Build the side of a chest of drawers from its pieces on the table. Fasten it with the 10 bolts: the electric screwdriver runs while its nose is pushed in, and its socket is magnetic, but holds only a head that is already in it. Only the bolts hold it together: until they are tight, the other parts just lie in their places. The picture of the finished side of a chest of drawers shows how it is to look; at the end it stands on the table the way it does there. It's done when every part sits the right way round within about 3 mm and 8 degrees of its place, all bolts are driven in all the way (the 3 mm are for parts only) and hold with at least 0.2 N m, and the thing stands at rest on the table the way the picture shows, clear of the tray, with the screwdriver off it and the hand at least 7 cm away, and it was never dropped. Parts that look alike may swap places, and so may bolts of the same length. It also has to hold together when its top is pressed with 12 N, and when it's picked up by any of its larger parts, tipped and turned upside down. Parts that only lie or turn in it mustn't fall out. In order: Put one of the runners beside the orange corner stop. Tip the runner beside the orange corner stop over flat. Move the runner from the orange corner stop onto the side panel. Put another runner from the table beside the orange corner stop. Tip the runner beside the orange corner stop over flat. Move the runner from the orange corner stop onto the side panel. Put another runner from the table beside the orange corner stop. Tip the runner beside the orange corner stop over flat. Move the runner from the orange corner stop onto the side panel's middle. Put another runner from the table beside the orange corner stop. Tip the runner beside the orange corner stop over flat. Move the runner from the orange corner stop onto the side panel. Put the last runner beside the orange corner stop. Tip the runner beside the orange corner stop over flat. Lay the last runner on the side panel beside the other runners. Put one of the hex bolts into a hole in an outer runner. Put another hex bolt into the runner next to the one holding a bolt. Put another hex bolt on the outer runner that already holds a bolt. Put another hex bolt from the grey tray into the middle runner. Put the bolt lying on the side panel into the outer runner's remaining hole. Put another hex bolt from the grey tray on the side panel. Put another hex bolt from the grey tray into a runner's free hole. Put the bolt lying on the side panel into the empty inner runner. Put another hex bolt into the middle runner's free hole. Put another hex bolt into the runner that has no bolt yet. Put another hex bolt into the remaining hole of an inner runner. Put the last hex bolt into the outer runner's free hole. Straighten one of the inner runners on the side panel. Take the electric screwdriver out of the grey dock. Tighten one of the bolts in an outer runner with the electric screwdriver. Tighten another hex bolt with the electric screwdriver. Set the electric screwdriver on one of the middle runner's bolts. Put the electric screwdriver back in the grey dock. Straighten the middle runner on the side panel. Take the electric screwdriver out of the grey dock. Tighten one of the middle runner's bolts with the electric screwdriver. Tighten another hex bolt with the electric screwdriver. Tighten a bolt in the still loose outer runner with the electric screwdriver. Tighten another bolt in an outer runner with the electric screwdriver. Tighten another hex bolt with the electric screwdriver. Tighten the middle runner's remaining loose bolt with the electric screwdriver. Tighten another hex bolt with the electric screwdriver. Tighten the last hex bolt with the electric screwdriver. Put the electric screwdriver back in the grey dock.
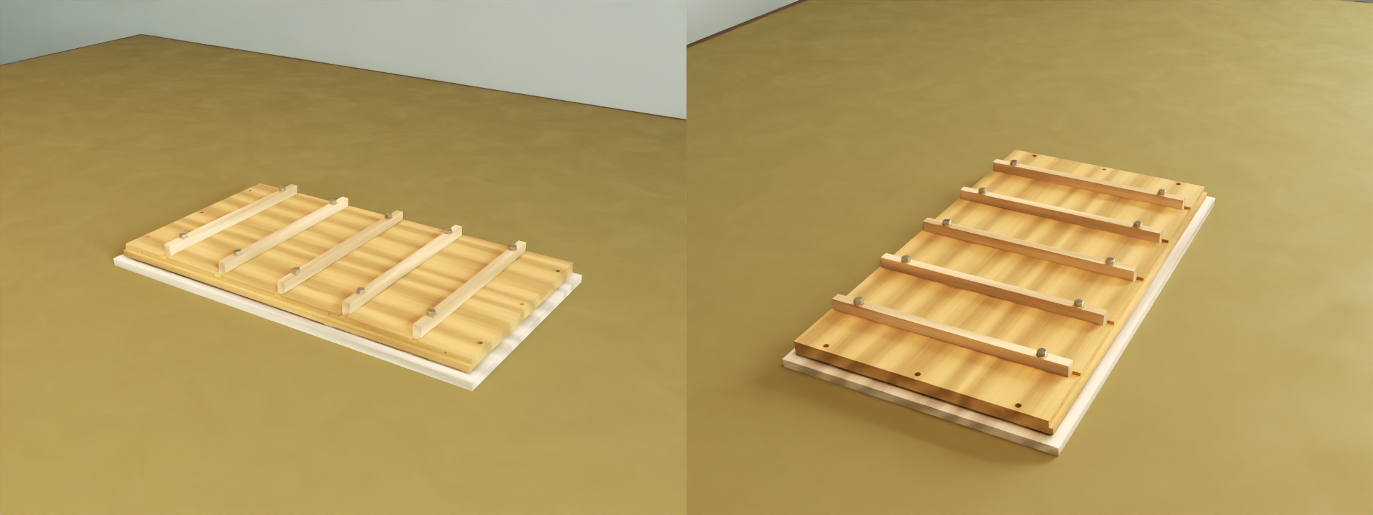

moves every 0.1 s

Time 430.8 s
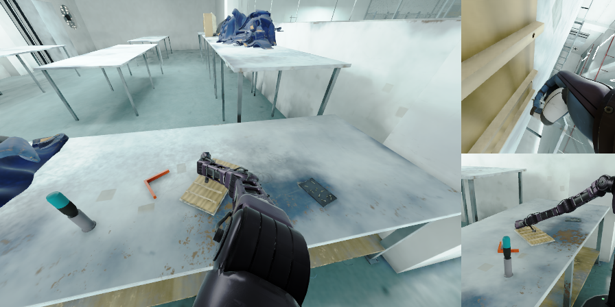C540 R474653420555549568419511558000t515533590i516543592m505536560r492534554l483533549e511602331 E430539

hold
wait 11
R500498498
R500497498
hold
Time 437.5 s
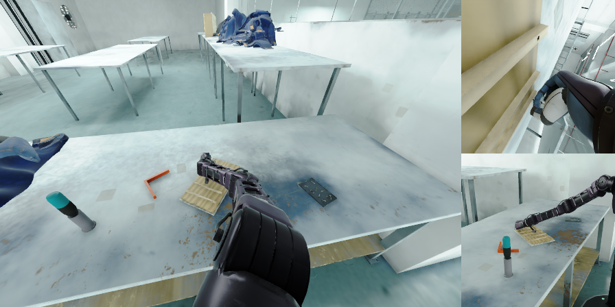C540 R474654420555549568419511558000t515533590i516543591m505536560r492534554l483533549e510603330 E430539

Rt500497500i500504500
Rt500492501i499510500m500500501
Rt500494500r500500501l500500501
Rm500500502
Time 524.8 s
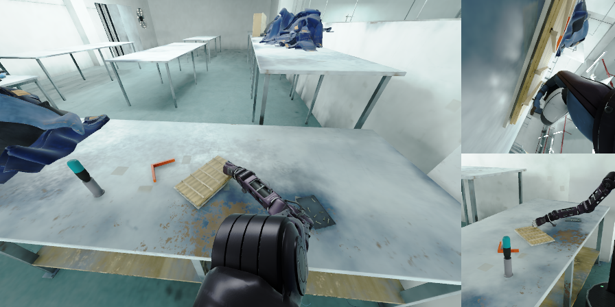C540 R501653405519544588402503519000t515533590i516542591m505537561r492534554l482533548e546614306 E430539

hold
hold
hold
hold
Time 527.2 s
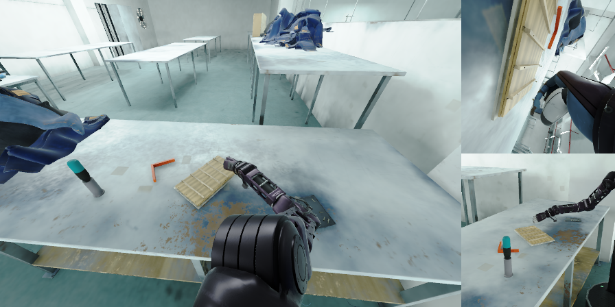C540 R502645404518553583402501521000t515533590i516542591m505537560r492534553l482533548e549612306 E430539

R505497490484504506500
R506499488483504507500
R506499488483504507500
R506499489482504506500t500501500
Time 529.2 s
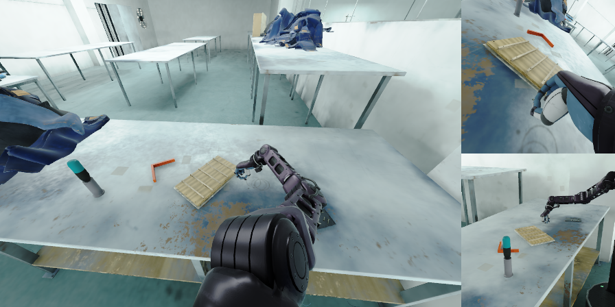C540 R513651381489597481413500549000t515533590i516542591m505537560r492534553l482533548e553599315 E430539

R500519498
R500520498
R499519499
R498517499
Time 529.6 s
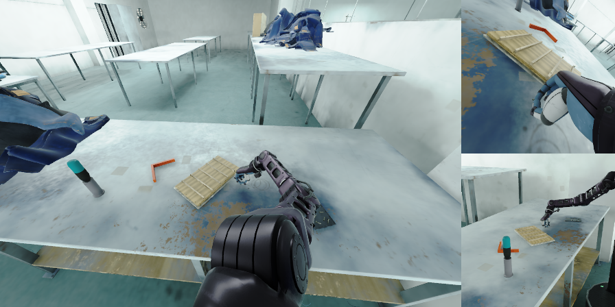C540 R513659381489597480413500549000t515533590i516542591m505537560r492534553l482533548e550602316 E430539

R499512499
R499508499
hold
R499501500i500499500
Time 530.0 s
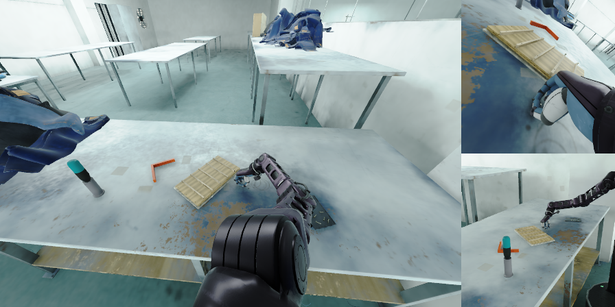C540 R513662381489597480413500549000t515533590i516542591m505537560r492534553l482533548e548604316 E430539

hold
hold
hold
hold
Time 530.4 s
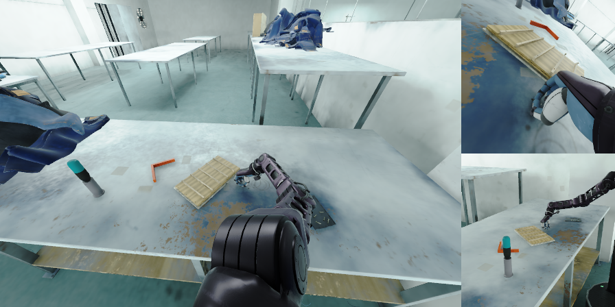C540 R513662381489597480413500549000t515533591i516542592m505537560r492534553l482533548e548604316 E430539

Ri500499500
Rt500499500i500501500
Rt500497500i500503500
Rt500495500i499505500
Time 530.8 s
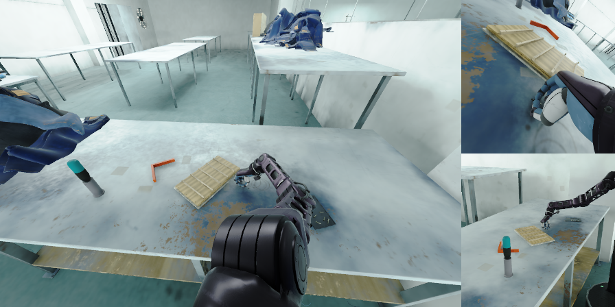C540 R513662381489597480413500549000t515531591i516544592m505537560r492534553l482533548e548604316 E430539

Rt500494500i499509500m500500501r500500501
Rt500497500m500500502l500500501
Rr500500502
hold
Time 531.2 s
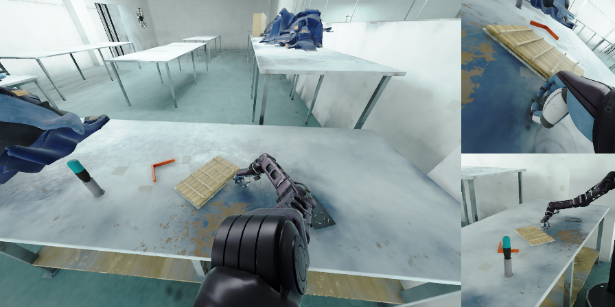C540 R513662381489597480413500549005t515527591i515552592m505537561r492534555l482533549e548604316 E430539

Rm500500501
Rl500499501
hold
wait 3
R500497500
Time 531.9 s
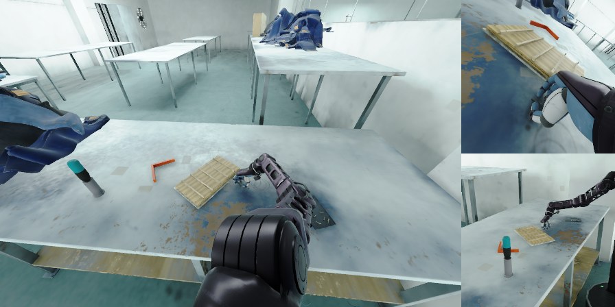C540 R513662381489597480413500549005t515527591i515552592m505537562r492534555l482532550e548604316 E430539

R501494501t500501500i500499500
R503492503t500502499i500498499
R504491504t501507497i501493497m500500498r500500498l500501498
R506491506t501512494i502489494m500500497l501500498
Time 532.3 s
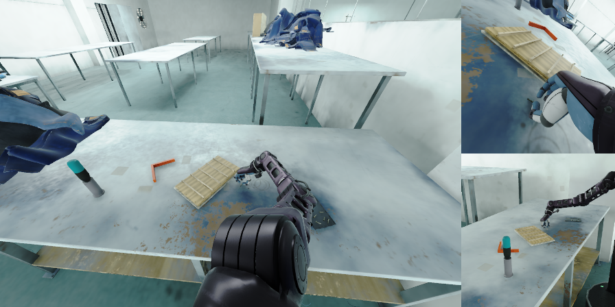C540 R514660382489597480413500549001t515529590i515549590m505537562r492534555l482533550e548602317 E430539

R508492507t501512494i502489494r500500497l501500498
R506494506t499495503i499505503m500500502r500500502l500500501
R502496503m500500502r500500502
hold
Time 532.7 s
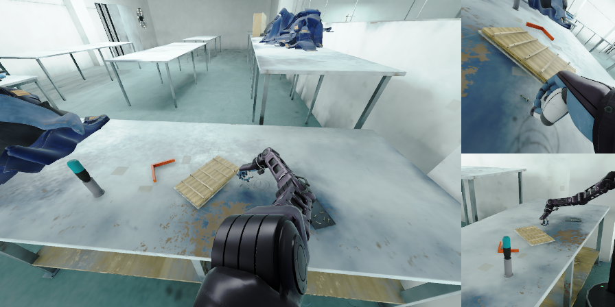C540 R517657385489597480413500549000t515531590i516548591m505537561r492534555l482533549e548600319 E430539

R499499499t500497501m500500501
hold
hold
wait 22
R498501497500502500500
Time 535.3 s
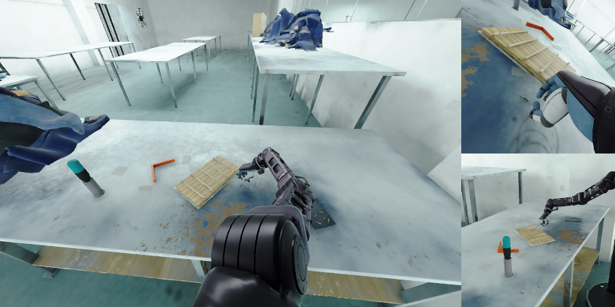C540 R517657385489597480413500549002t514529591i515550591m506537562r492534555l482533550e548600320 E430539

R496502495500503500500
R494504493500505500500
R493506492500506500500
R494506492500506500500
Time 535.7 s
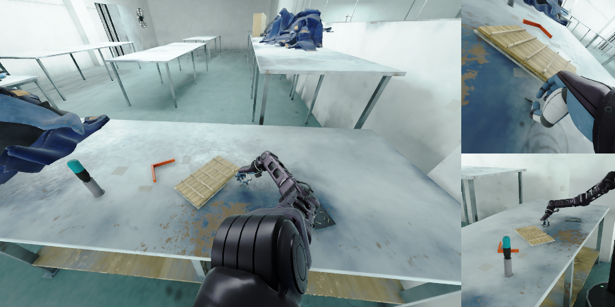C540 R515659383488597481416500554002t514529591i515550591m506537562r492534555l482533550e550603316 E430539

R495506493500505500500
R496506495500503500500
R497506497
R498504498
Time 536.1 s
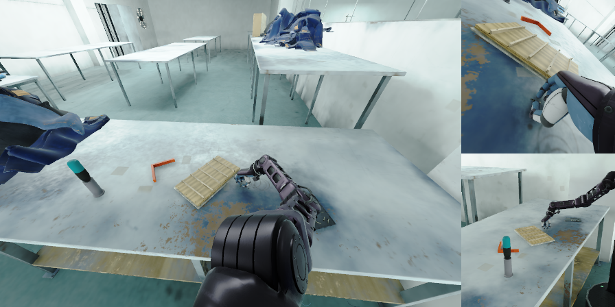C540 R513662381487597481419500558002t514529591i515550591m506537562r492534555l482533550e550605313 E430539

R499503499
hold
hold
R499500499
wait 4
R499501499t500505500i501495500
hold
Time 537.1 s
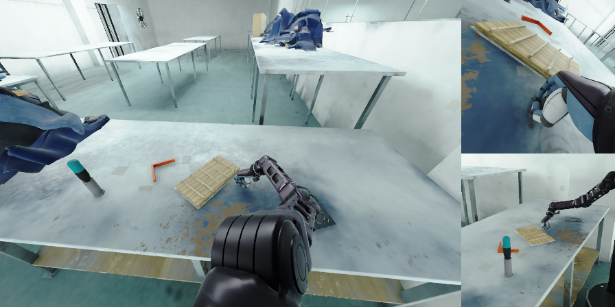C540 R513663381487597481419500558002t515529590i515550591m506537562r492534555l482533550e550605313 E430539

Rt500505500i500495500
Ri500496500
Rt500500501i499500500
Rt500500499i500498499m500500499
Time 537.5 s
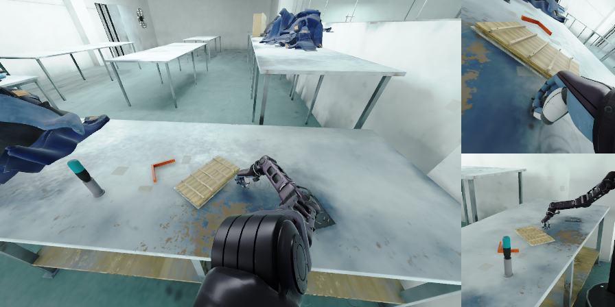C540 R513663381487597482419500558000t515533590i516545592m506537562r492534555l482533550e550605313 E430539

Rm500500497r500500498l500500498
Rt500501499i501497499
Rm500500497r500500497
Rl500501498
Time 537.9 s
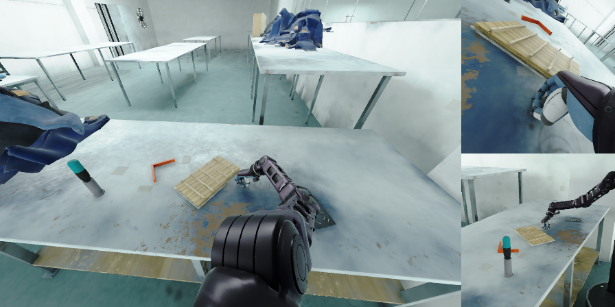C540 R513663381487597481419500558000t515533590i516544591m506537559r492534553l482533548e550605313 E430539

hold
Rm500500499r500501499
hold
Re495506499
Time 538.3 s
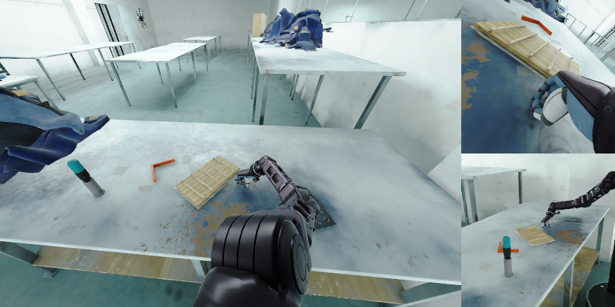C540 R513663381487597481419500558000t515533590i517544591m506537558r492535551l482534546e550605313 E430539

hold
R499498500i499499500
R499495500t500501500
R500489500
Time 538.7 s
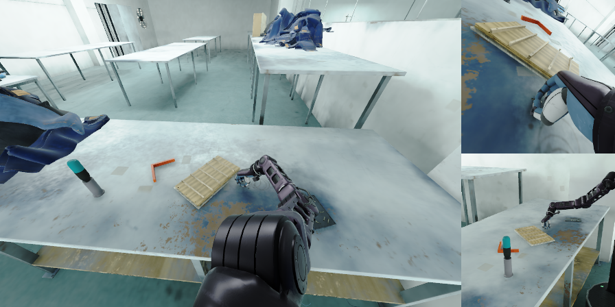C540 R513662381487597481419500558000t515533590i516544592m506537558r492535551l482534546e549606313 E430539

R500484500i500499499m500500501
R500479500t500502499r500500501l500500501
R500477499
R500476499
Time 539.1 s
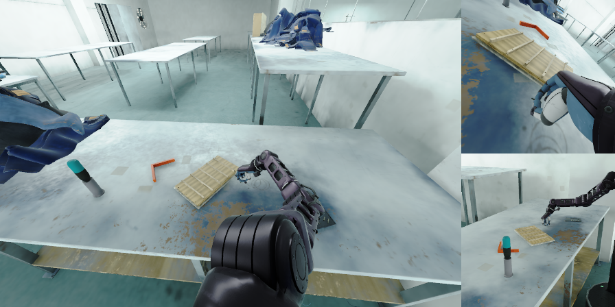C540 R514654381487597482419500558000t515533590i516544591m506537558r492535552l482534547e552604312 E430539

R499476499
R499478499
R500483498e508489502
R499491499
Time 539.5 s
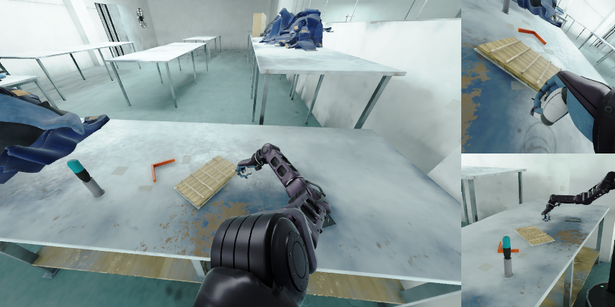C540 R514646381487597482419500558000t515533590i516544591m506537558r492535552l482534547e556600312 E430539

R499496499
hold
hold
hold
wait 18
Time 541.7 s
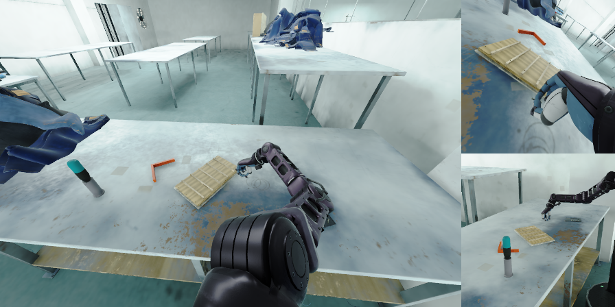C540 R514645381487597481419500558000t515533590i516544591m506537558r492535552l482534547e556599312 E430539

B500500498
B500500487
B500500470
B500500455
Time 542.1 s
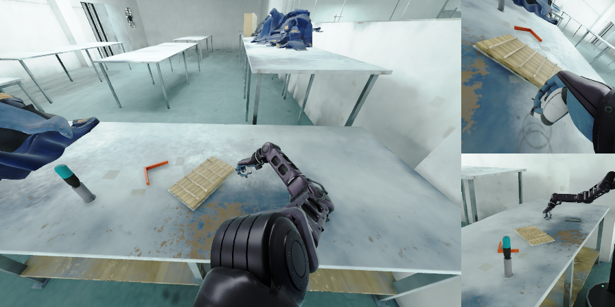C540 R514645381487597481419500558000t515533590i516544591m506537558r492535552l482534547e555599313 E430539

B500500450
B499500456
B499500471
B500500486
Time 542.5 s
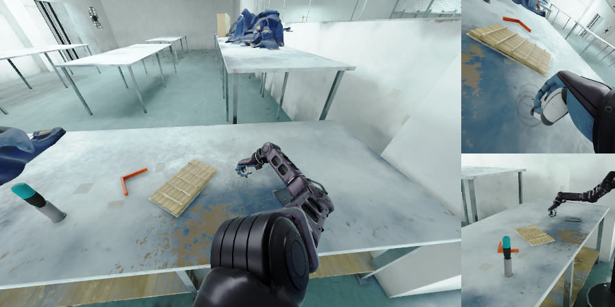C540 R514645381487597481419500558000t515533590i516544591m506537558r492535552l482534547e556599313 E430539

B500500483
Rt501501500 B500501468
B500501455
B500500451
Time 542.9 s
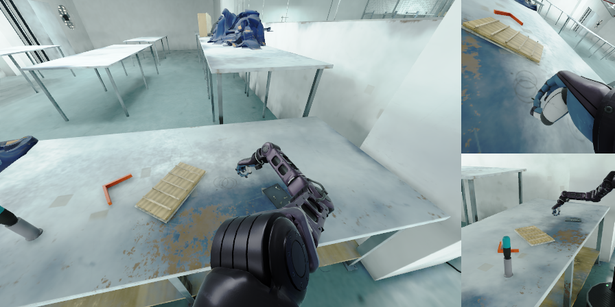C540 R514645381487597481419500558000t515533590i516544591m506537558r492535552l482534547e555599313 E430539

B500500457
B500500472
B500500486
B499500483
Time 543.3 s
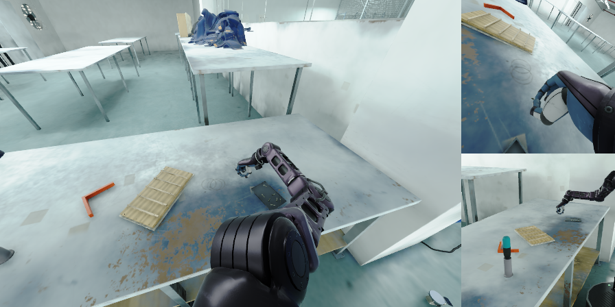C540 R514645381487597481419500558000t515533590i516544591m506537558r492535552l482534547e556599313 E430539

Rt500501499 B499500468
B500500454
B500500449
B500500456
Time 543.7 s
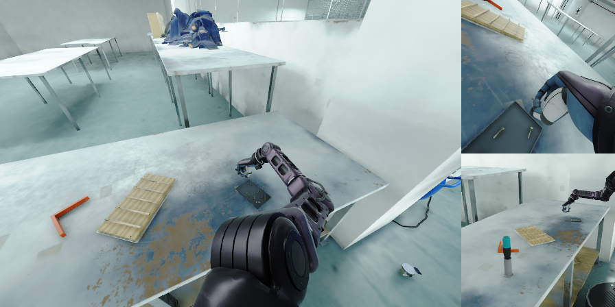C540 R514645381487597481419500558000t515533590i516544591m506537558r492535552l482534547e555599313 E430539

B500500471
hold
hold
hold
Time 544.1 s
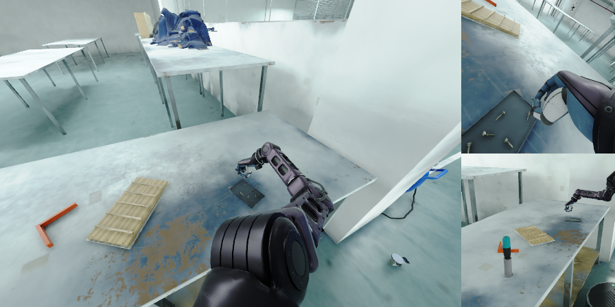C540 R514645381487597481419500558000t515533590i516544591m506537558r492535552l482534547e556599313 E430539

hold
hold
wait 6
R497499499t499501500i500499500
R489499499503499498500m500500501l501499500
